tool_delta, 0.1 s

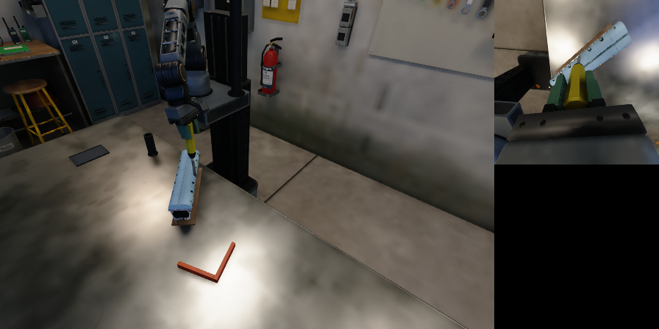R -180 433 716, 18 98 -10, -45 -1 -89, 30. Base. Camera 1476, 1 62 79, 100 -2 0

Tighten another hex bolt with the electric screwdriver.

R502498485500500500485 B500500500
